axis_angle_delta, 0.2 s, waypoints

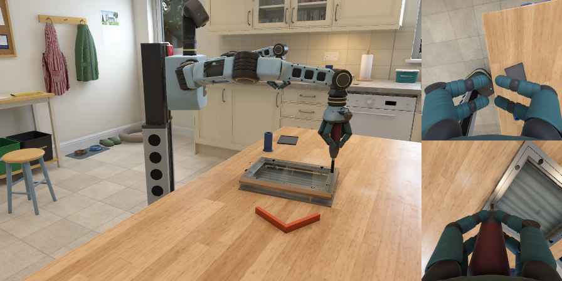R 590 -412 156, 3 -1 -100, -99 -14 -3, 7, tips 19 -12 129, 19 11 129, -19 11 129, -19 -11 129. L 516 327 243, 0 0 -100, 77 -64 0, 8, tips 19 12 109, 19 -12 109, -19 -12 109, -19 12 109. Base. Camera 198 -1501 485, -4 96 -28, 100 3 -1

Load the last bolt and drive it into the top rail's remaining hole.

right position: 0.0 0.0 -0.5; rotation: 0.62 0.79 0.02 0.4; gripper: 0.0; thumb: -0.2 1.0 -0.4; index: 0.3 -1.9 -0.9; middle: 0.3 -1.7 -0.8; ring: 0.3 1.9 -1.0
left position: 0.0 -0.1 0.0; gripper: 0.8; thumb: 0.0 0.0 -0.1; index: 0.0 -0.1 0.0; middle: 0.0 0.0 0.0; ring: 0.0 0.0 0.0
base: 0.0 0.0 0.0
